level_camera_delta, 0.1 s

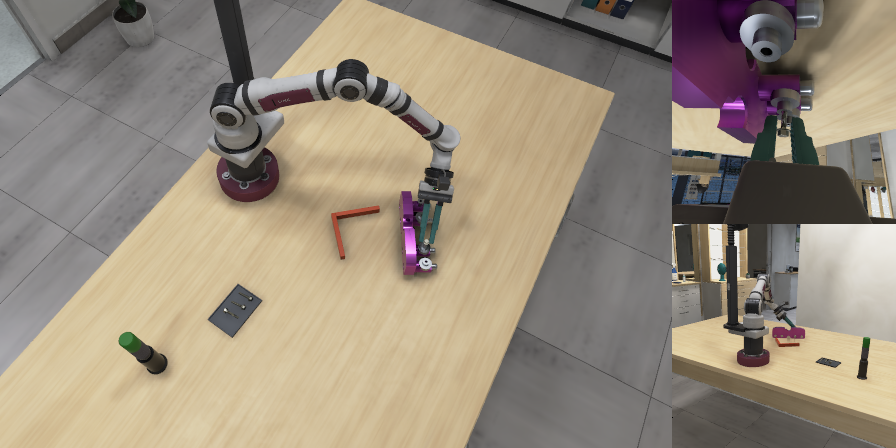R 226 1091 585, -13 69 -71, 98 0 -19, 13. Camera 1158, 0 87 50, 100 0 0

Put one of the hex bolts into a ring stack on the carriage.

R500505500500500500487
